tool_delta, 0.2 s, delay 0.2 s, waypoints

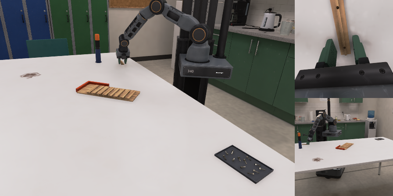R -177 448 1670, -11 91 40, 96 0 27, 36. Base. Camera 469, 1 41 91, 100 -3 0

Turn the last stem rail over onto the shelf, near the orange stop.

R499500500500500500484 B500500499
